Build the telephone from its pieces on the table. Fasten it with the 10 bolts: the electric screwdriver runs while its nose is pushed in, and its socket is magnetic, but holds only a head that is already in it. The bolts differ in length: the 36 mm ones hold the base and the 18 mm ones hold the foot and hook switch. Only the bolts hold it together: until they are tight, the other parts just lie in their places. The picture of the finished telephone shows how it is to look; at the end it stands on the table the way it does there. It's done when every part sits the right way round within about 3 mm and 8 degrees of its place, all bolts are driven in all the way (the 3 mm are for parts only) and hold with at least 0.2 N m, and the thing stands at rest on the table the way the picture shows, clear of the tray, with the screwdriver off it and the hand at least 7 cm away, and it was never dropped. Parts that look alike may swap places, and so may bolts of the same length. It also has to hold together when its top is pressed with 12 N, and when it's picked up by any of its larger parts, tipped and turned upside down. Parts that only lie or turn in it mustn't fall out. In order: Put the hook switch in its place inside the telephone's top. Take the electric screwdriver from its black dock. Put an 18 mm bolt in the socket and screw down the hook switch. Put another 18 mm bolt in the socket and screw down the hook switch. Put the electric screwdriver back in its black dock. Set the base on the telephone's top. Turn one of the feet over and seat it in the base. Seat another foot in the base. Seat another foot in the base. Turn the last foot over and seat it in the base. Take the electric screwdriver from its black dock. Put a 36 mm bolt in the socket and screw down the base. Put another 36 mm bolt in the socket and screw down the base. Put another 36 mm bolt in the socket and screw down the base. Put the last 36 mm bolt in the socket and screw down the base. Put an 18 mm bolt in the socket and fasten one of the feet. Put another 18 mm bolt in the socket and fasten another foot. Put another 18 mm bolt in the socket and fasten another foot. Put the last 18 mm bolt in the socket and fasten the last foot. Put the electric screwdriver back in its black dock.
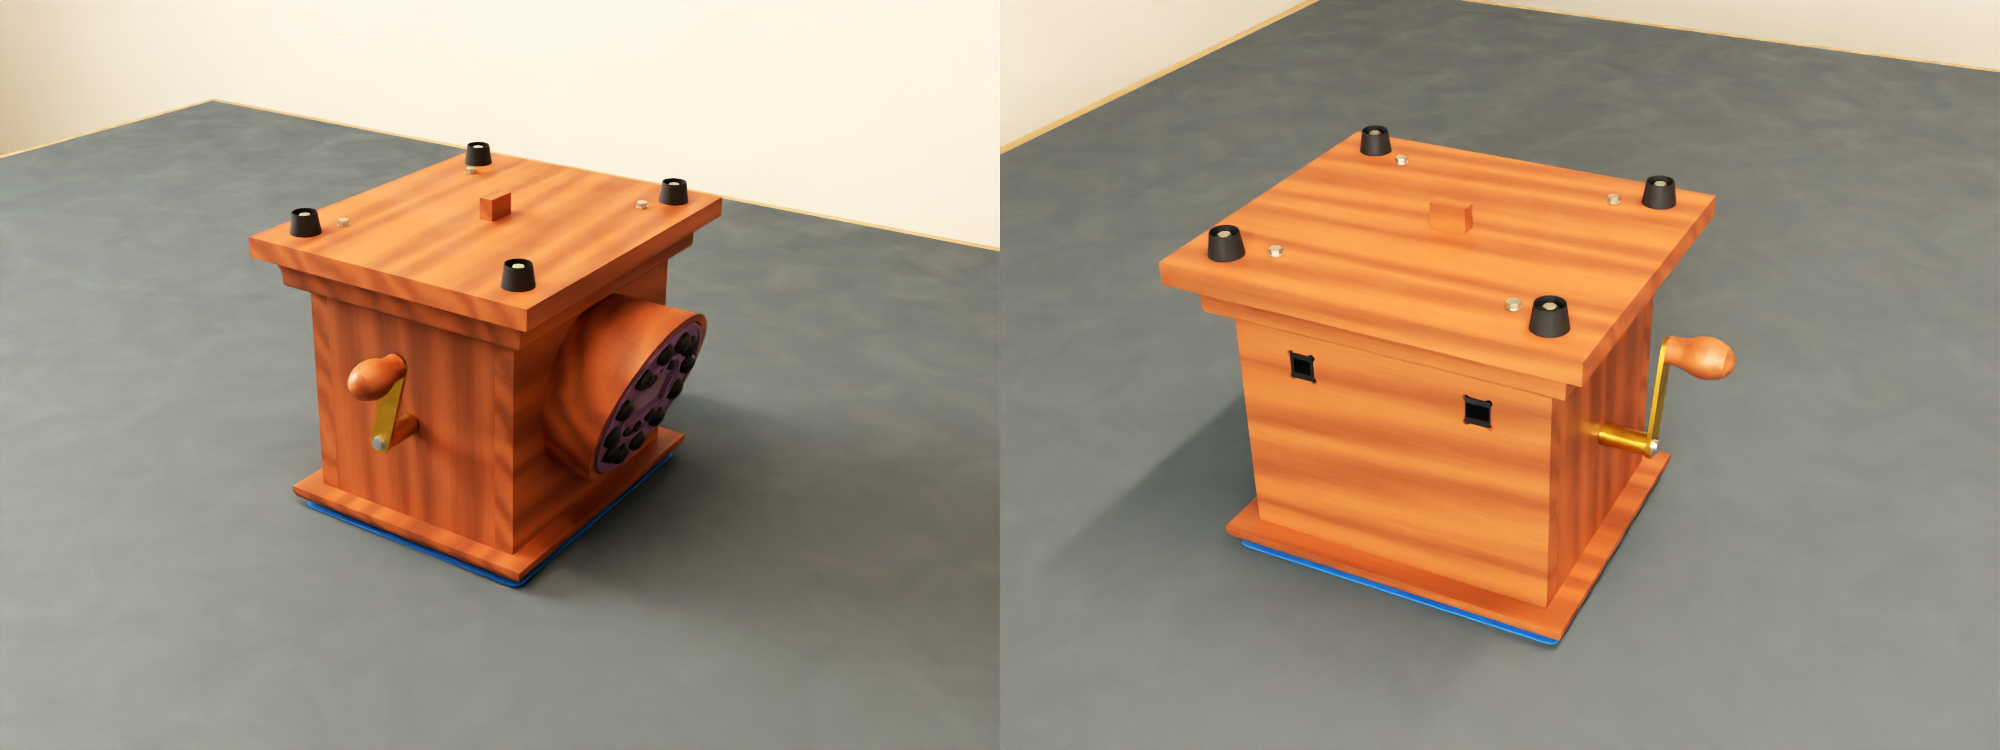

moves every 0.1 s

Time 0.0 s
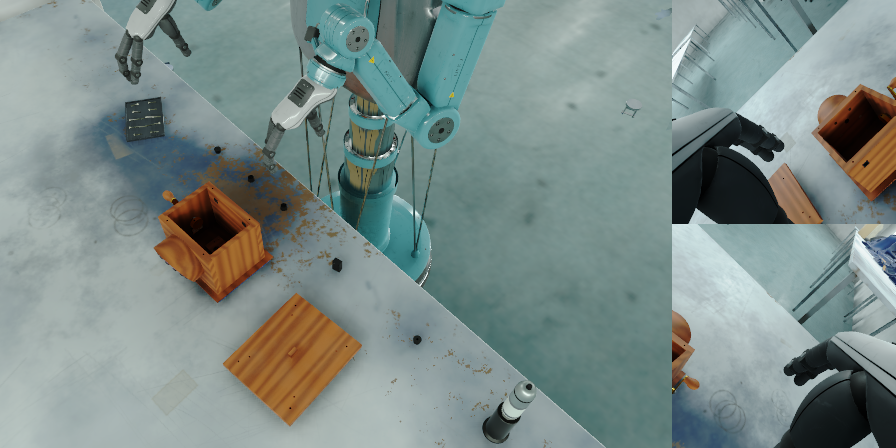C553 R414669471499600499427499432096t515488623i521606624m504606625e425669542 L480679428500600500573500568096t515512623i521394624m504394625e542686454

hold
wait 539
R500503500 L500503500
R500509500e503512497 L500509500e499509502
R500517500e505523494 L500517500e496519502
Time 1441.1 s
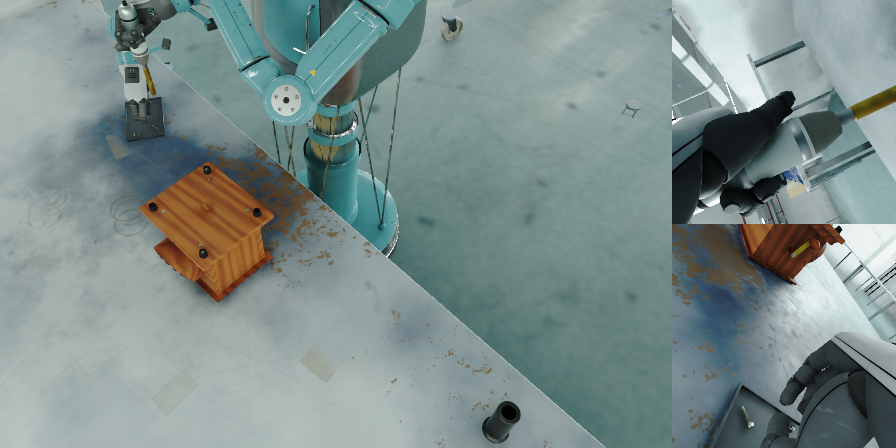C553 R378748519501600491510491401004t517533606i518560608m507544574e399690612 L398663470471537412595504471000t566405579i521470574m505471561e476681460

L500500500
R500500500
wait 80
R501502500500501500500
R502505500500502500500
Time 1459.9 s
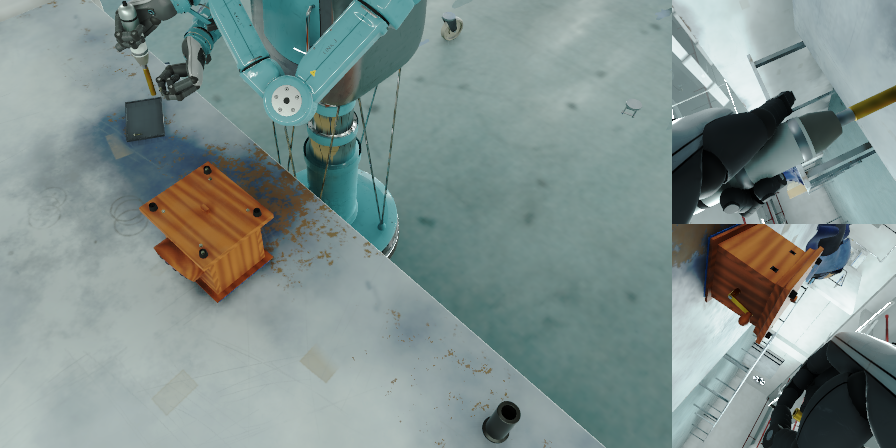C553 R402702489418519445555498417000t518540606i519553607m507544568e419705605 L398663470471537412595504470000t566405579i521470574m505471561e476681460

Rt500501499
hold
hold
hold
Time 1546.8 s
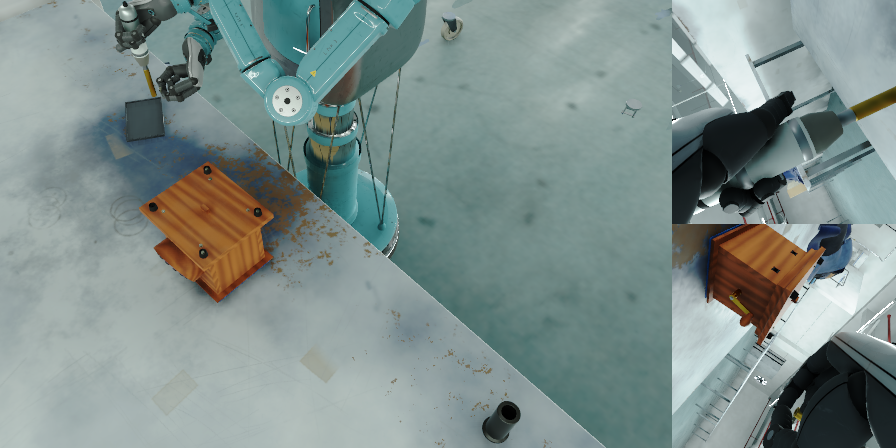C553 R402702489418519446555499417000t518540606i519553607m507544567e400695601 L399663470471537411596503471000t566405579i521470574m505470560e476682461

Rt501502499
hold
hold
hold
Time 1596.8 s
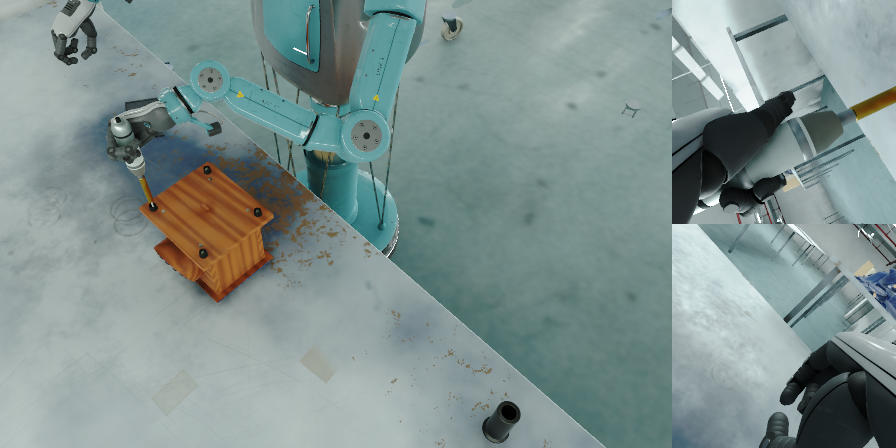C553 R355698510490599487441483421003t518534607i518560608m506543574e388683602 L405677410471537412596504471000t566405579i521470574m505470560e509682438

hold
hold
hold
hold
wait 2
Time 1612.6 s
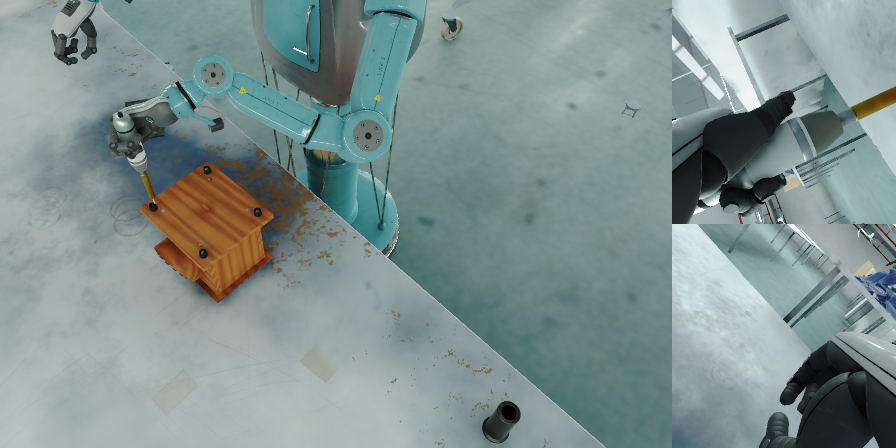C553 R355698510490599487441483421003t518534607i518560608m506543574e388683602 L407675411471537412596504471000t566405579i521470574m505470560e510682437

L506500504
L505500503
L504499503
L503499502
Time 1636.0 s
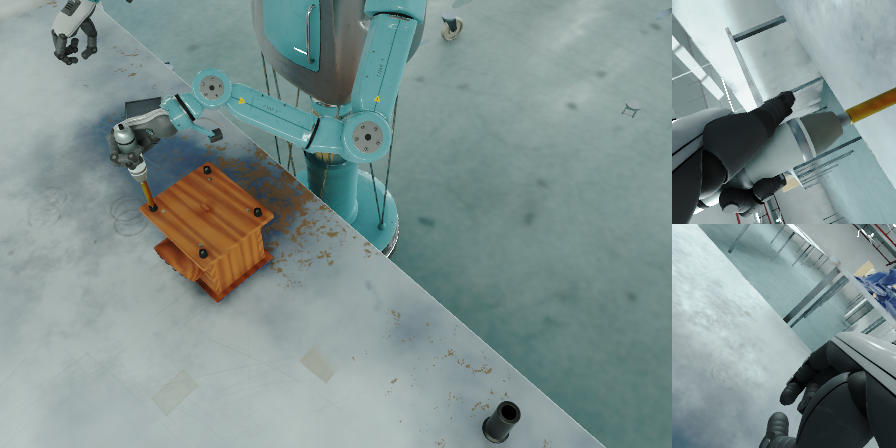C553 R355698511490599487441483421003t518534607i518560608m506543574e388683602 L405681410471538412596505471000t566405579i521470574m504471560e510684439

L500506500
hold
L500506500
hold
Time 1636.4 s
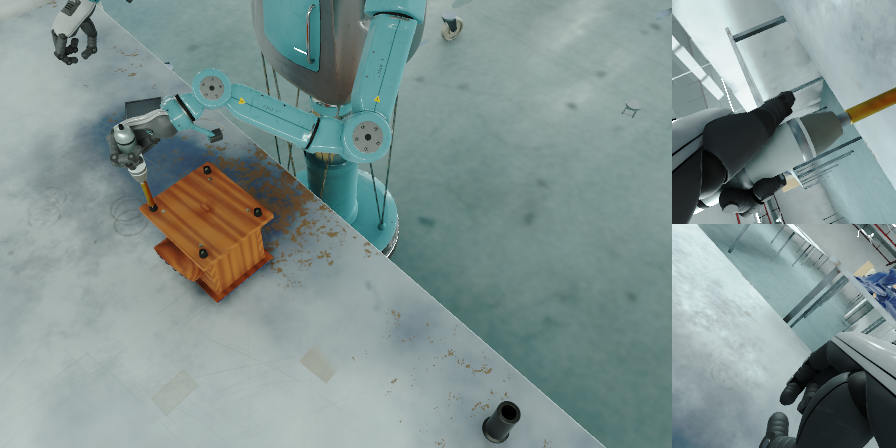C553 R355698511490599487441483421003t518534607i518560608m506543574e388683602 L405681410471538412596505471000t566405579i521470574m504471560e510684439

L500506500
hold
L500507500
hold
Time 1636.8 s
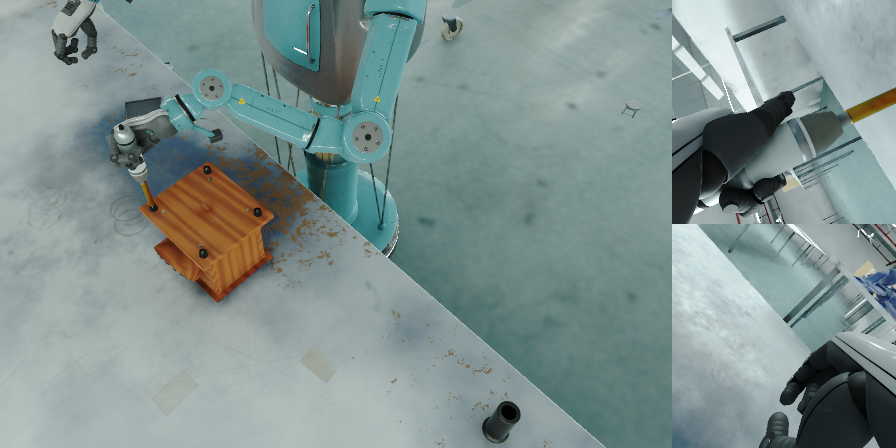C553 R355698511490599487441483421003t518534607i518560608m506543574e388683602 L405681410471538412596505471000t566405579i521470574m504471560e510685439

hold
hold
hold
hold
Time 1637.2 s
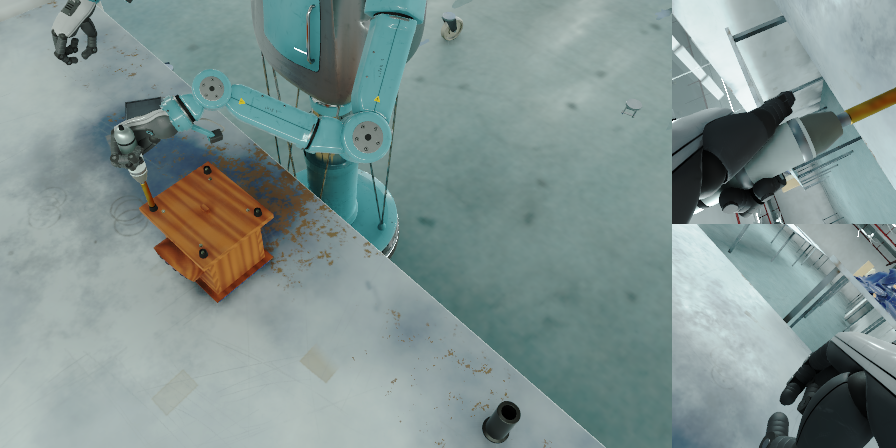C553 R355698511490599487441483421003t518534607i518560608m506543574e388683602 L405682410471538412596505471000t566405579i521470574m504471560e510685439

L500507500
hold
hold
hold
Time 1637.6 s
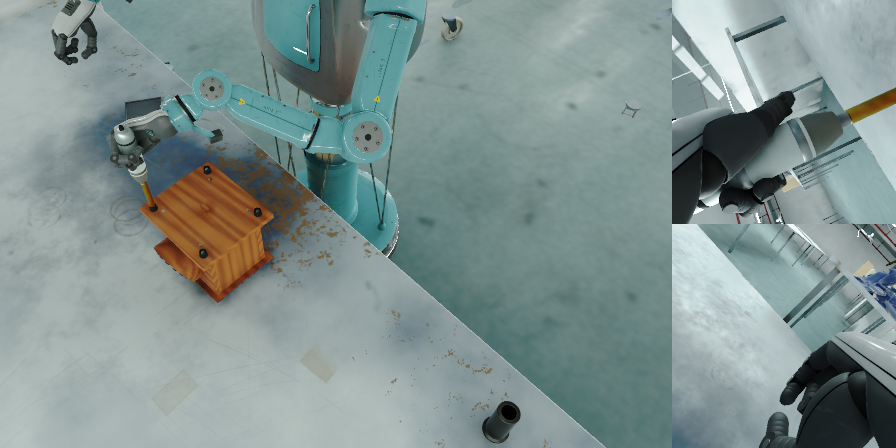C553 R355698511490599487441483421003t518534607i518560608m506543574e388683602 L405682410471538412596505471000t566405579i521470574m504471560e510685439

hold
hold
L500507500
hold
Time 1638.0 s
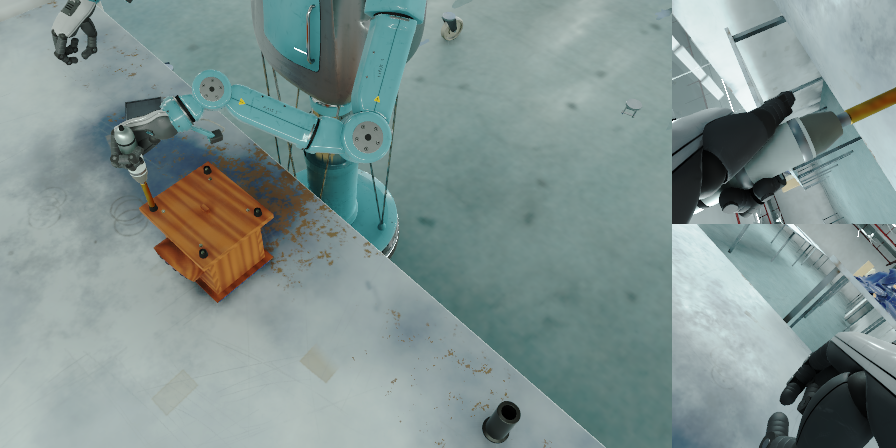C553 R355698511490599487441483421003t518534607i518560608m506543574e388683602 L405682410471538412596505471000t566405579i521470574m504471560e510685439

hold
hold
L501507500
hold
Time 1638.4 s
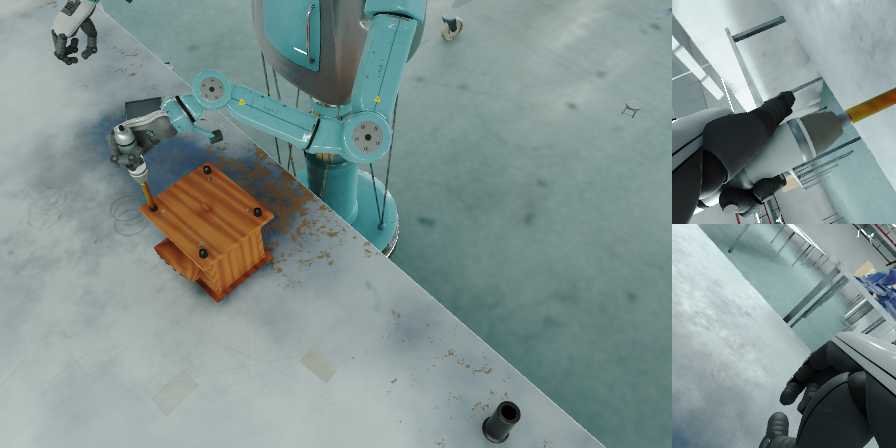C553 R355698511490599487441483421003t518534607i518560608m506543574e388683602 L405682410471538412596505471000t566405579i521470574m504471560e510685439

hold
L500507500
hold
hold
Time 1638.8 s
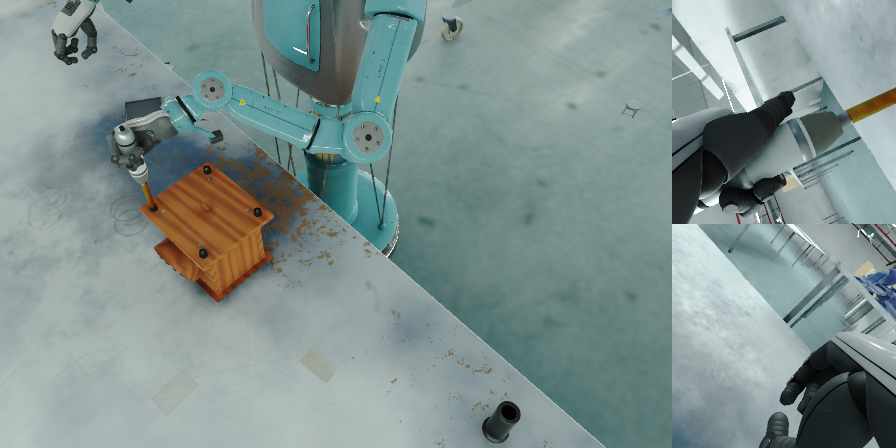C553 R355698511490599487441483421003t518534607i518560608m506543574e388683602 L405682410471538412596505471000t566405579i521470574m504471560e510685439

hold
L500507500
hold
hold
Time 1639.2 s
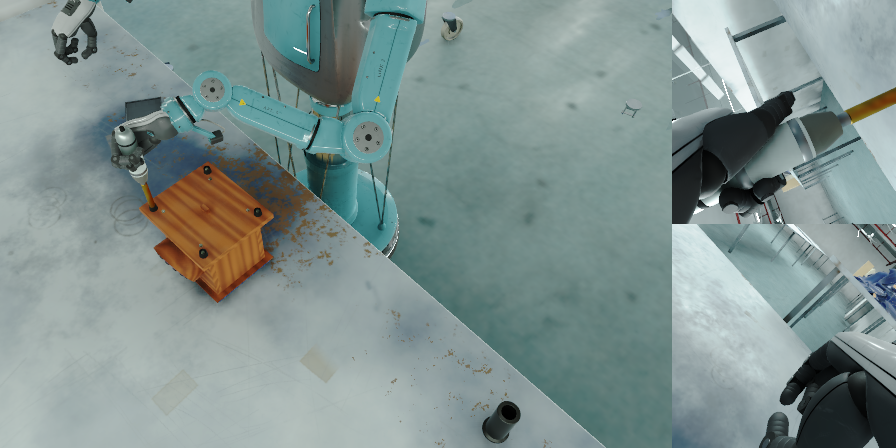C553 R355698511490599487441483421003t518534607i518560608m506543574e388683602 L405682410471538412596505471000t566405579i521470574m504471560e510685439

hold
hold
hold
hold
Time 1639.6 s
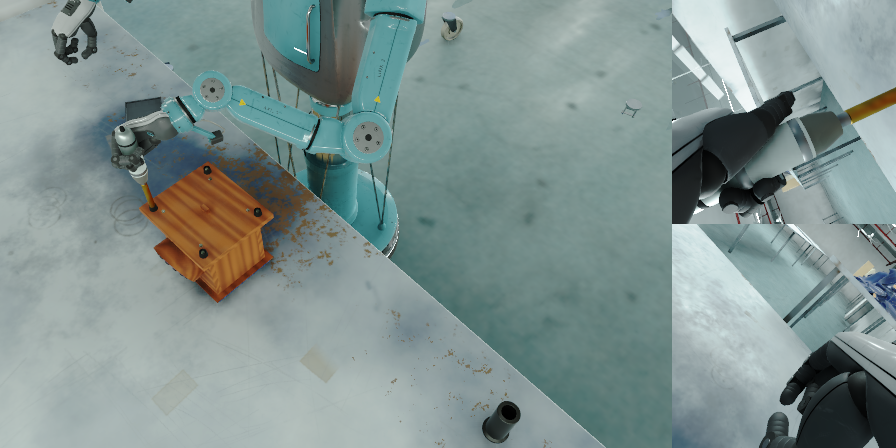C553 R355698511490599487441483421003t518534607i518560608m506543574e388683602 L405682410471538412596505471000t566405579i521470574m504471560e510685439

hold
hold
hold
hold
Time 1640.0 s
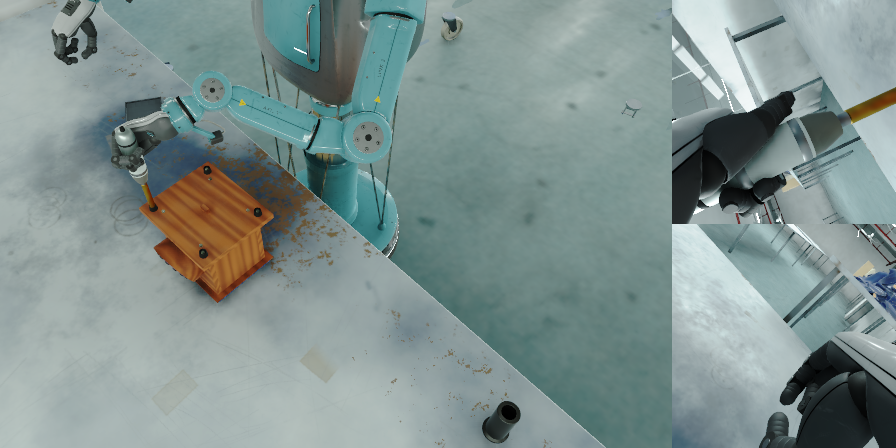C553 R355698511490599487441483421003t518534607i518560608m506543574e388683602 L405682410471538412596505471000t566405579i521470573m504471560e510685439

hold
hold
hold
hold
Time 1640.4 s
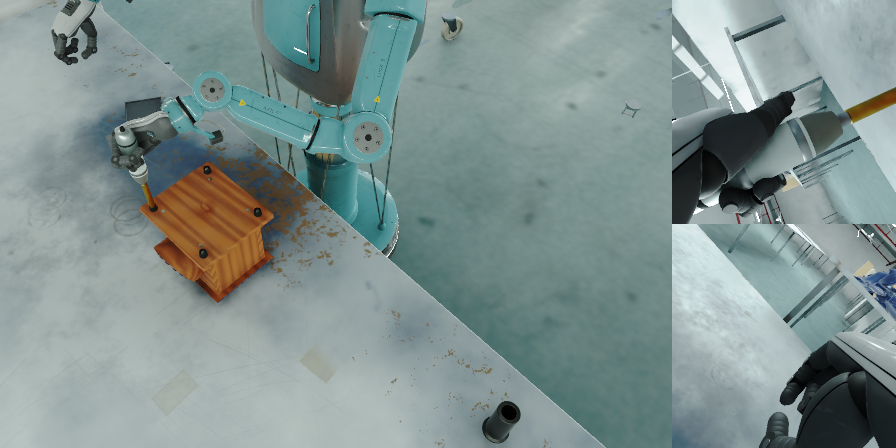C553 R355698511490599487441483421003t518534607i518560608m506543574e388683602 L405682410471538412596505471000t566405579i521470573m504471560e510685440

hold
hold
hold
hold
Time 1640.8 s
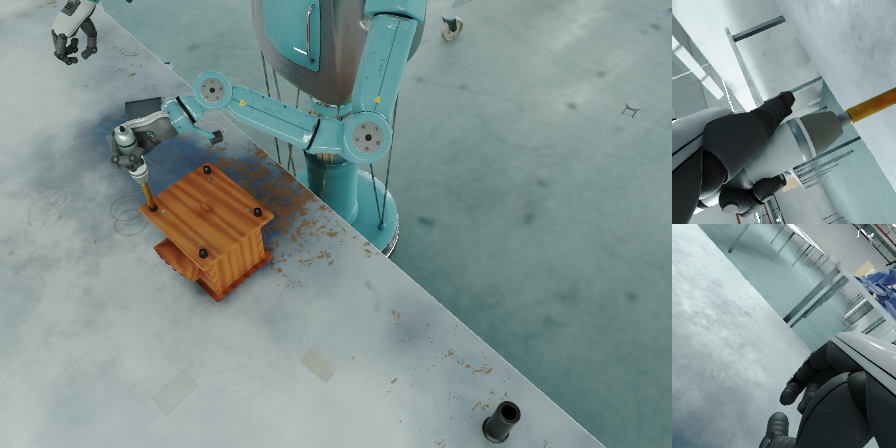C553 R355698511490599487441483421003t518534607i518560608m506543574e388683602 L405682410471538412596505471000t566405579i521470573m504471560e510685440

hold
hold
hold
hold
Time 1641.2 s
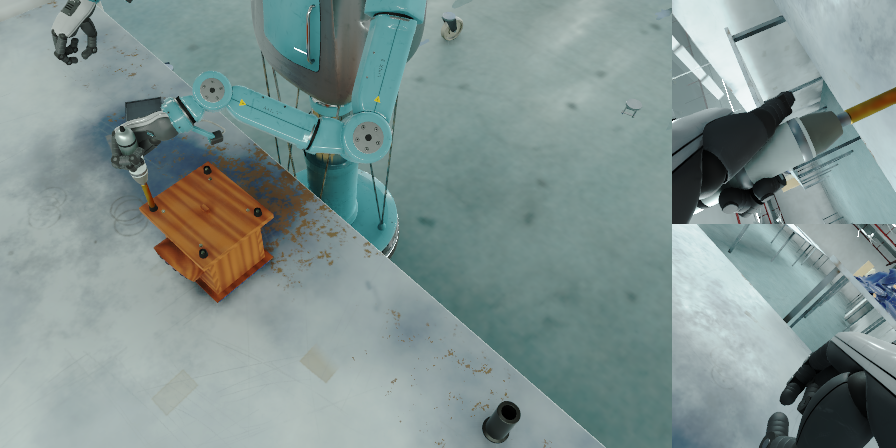C553 R355698511490599487441483421003t518534607i518560608m506543574e388683602 L405682410471538412596505471000t566405579i521470573m504471560e510685439

hold
hold
hold
hold
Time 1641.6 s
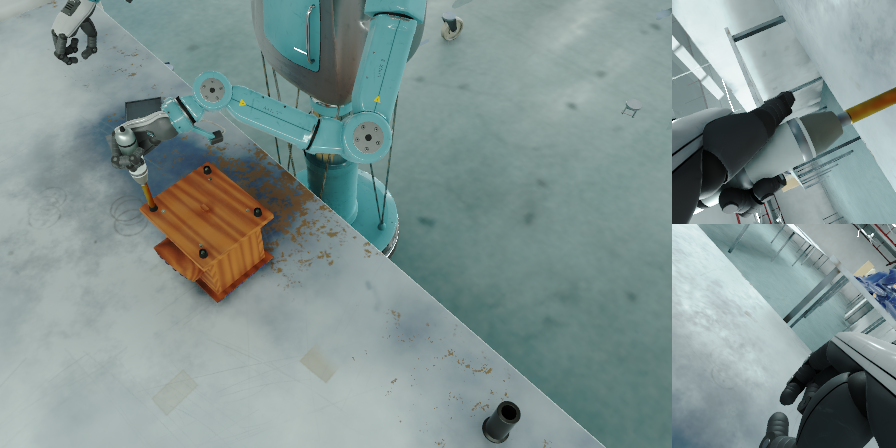C553 R355698511490599487441483421003t518534607i518560608m506543574e388683602 L405682410471538412596505471000t566405579i521470573m504471560e510685439

hold
hold
hold
hold
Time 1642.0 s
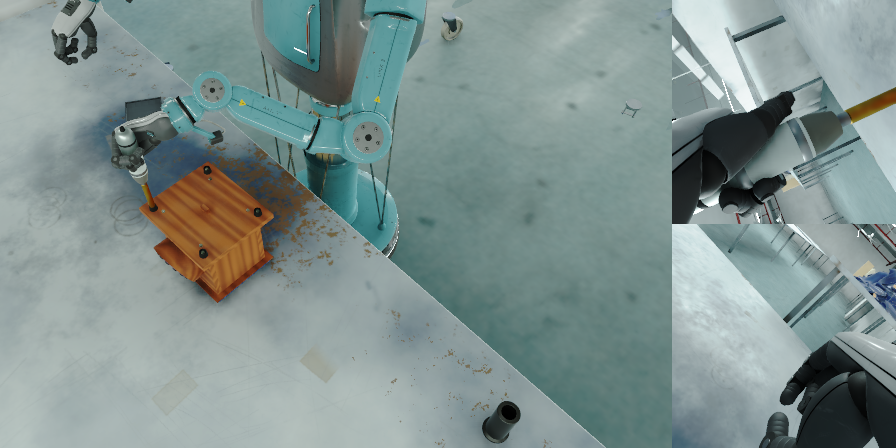C553 R355698511490599487441483421003t518534607i518560608m506543574e388683602 L405682410471538412596505471000t566405579i521470573m504471560e510685439

hold
hold
hold
hold
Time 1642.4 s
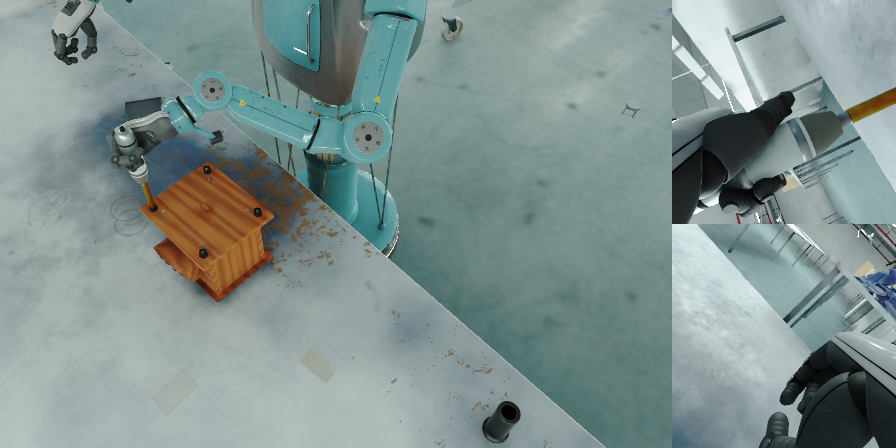C553 R355698511490599487441483421003t518534607i518560608m506543574e388683602 L405682410471538412596505471000t566405579i521470573m504471560e510685439

hold
hold
hold
hold
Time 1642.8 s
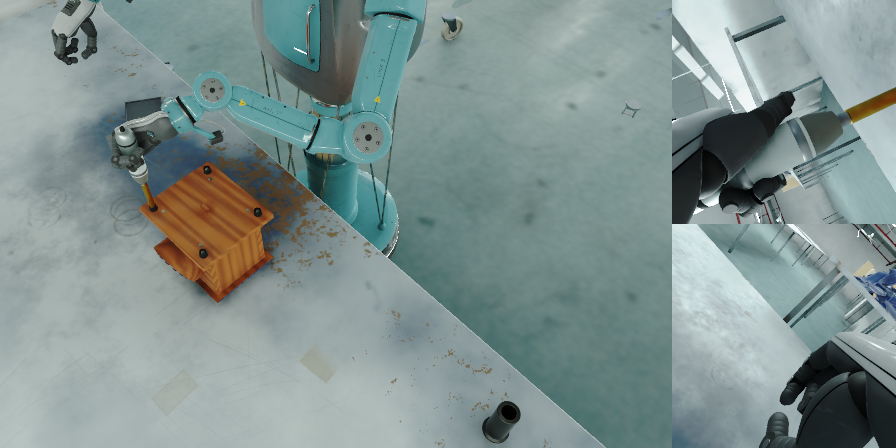C553 R355698511490599487441483421003t518534607i518560608m506543574e388683602 L405682410471538412596505471000t566405579i521470573m504471560e510685439

hold
hold
hold
hold
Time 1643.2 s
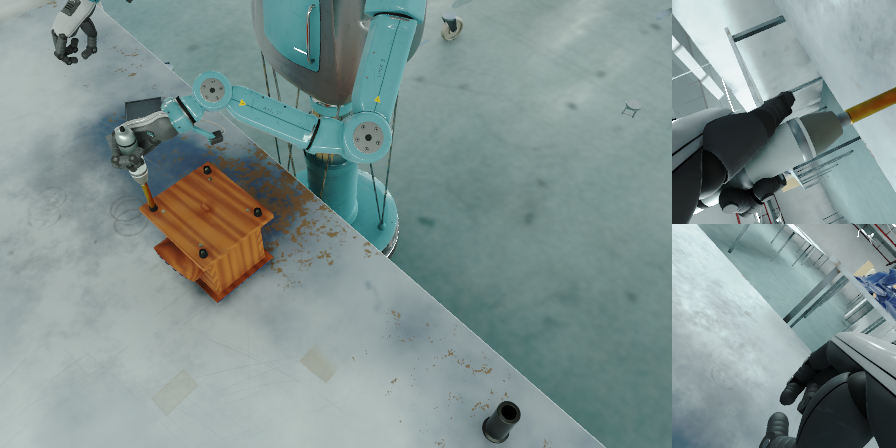C553 R355698511490599487441483421003t518534607i518560608m506543574e388683602 L405682410471538412596505471000t566405579i521470573m504471560e510685439

hold
hold
hold
hold
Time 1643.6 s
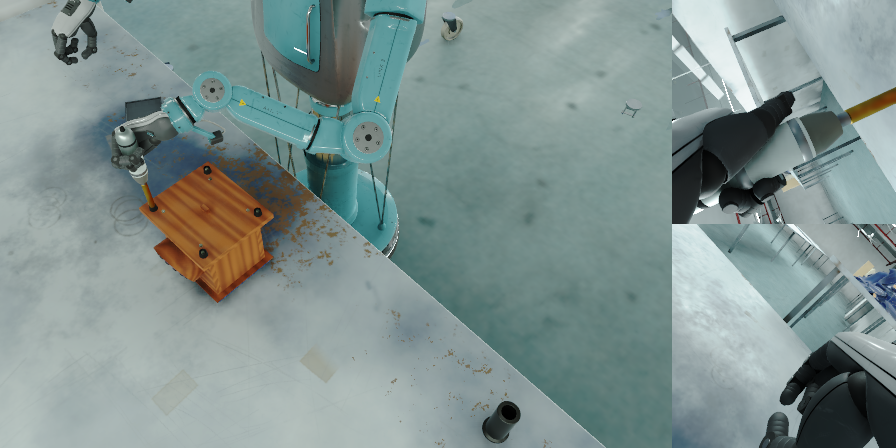C553 R355698511490599487441483421003t518534607i518560608m506543574e388683602 L405682410471538412596505471000t566405579i521470573m504471560e510685439

hold
hold
hold
hold
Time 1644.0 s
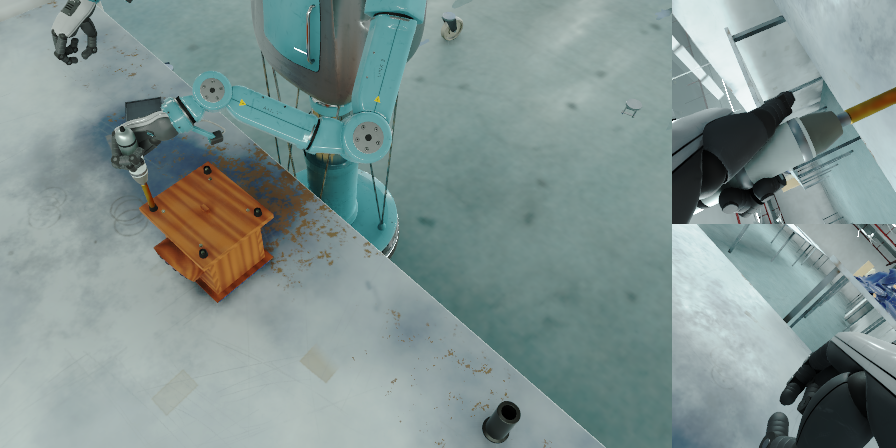C553 R355698511490599487441483421003t518534607i518560608m506543574e388683602 L405682410471538412596505471000t566405579i521470573m504471560e510685439

hold
hold
hold
hold
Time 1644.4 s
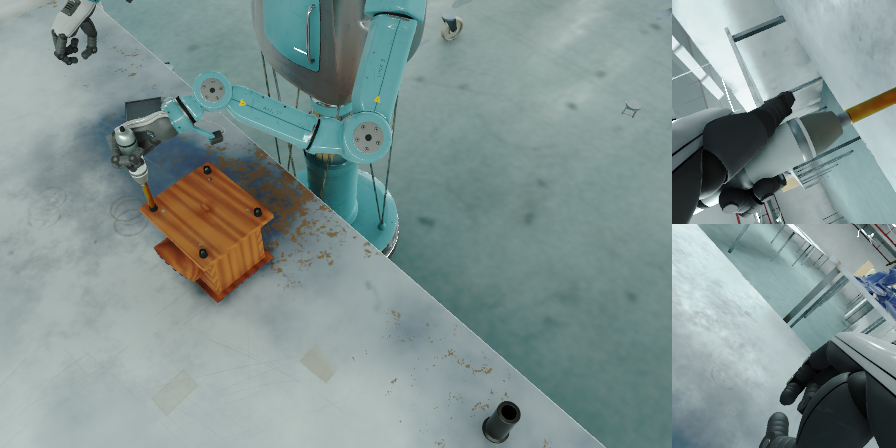C553 R355698511490599487441483421003t518534607i518560608m506543574e388683602 L405682410471538412596505471000t566405579i521470573m504471560e510685439

hold
hold
hold
hold
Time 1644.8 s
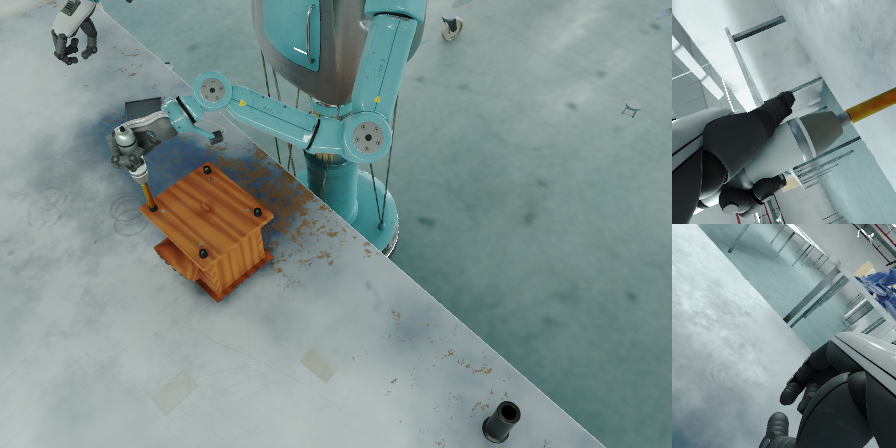C553 R355698511490599487441483421003t518534607i518560608m506543574e388683602 L405682410471538412596505471000t566405579i521470573m504471560e510685439

hold
hold
hold
hold
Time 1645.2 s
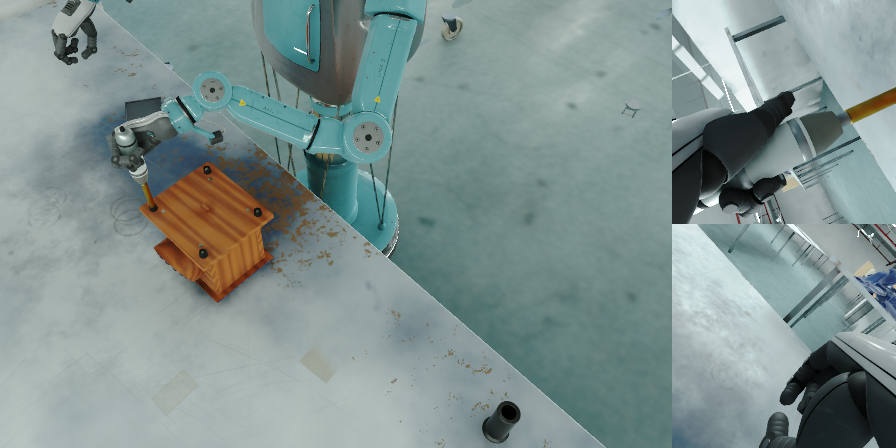C553 R355698511490599487441483421003t518534607i518560608m506543574e388683602 L405682410471538412596505471000t566405579i521470573m504471560e510685439

hold
hold
hold
hold
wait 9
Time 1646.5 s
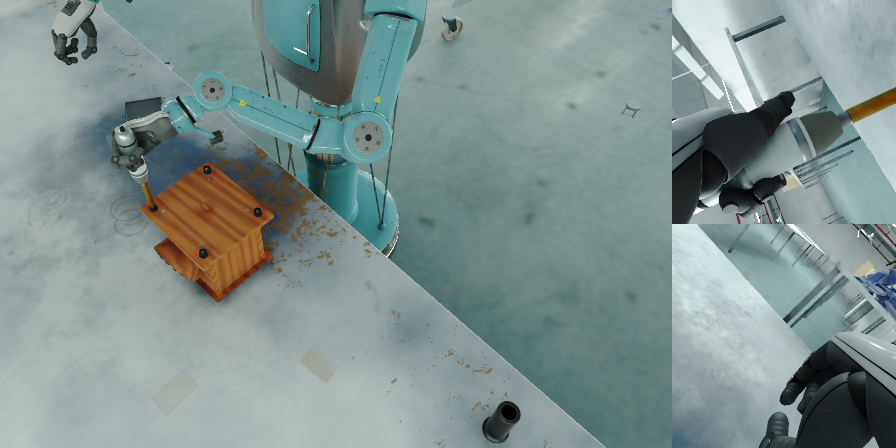C553 R355698511490599487441483421003t518534607i518560608m506543574e388683602 L405682410471538412596505471000t566405579i521470573m504471560e510685439

L500505500
L500503500
L500499500
L500495501
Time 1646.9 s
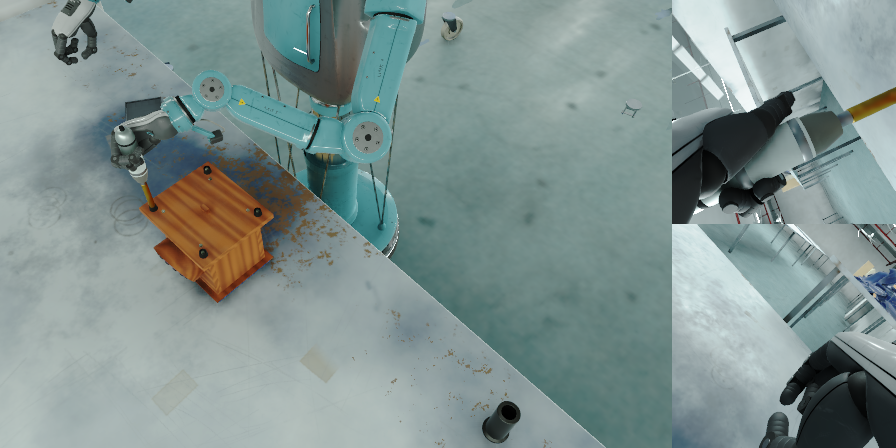C553 R355698511490599487441483421003t518534607i518560608m506543574e388683602 L405682410471538412596504471000t566405579i521470573m504471560e510685439

L501488500
L500480500
L500475500
L500483500
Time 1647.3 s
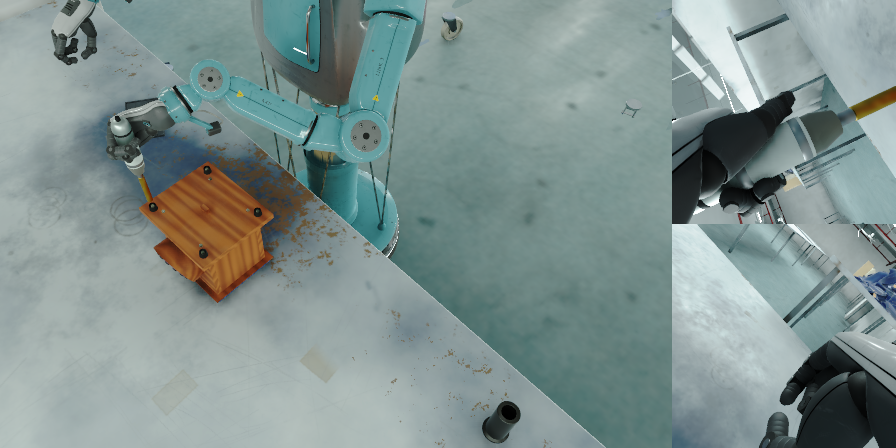C553 R355698511490599487441483421003t518534607i518560608m506543574e388683602 L405675410471537412596504471000t566405579i521470574m505471560e508682438

L500490500
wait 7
L500499500
hold
hold
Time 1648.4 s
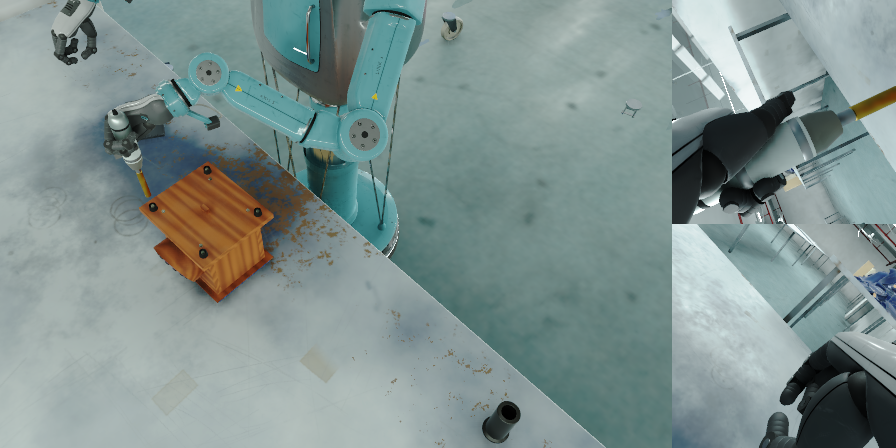C553 R355698510490599487441483421003t518534607i518560608m506543574e388683602 L405673410471537412596504471000t566405579i521470574m505471560e507681437

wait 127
B500502500
B500508500
B500518500
B499529500
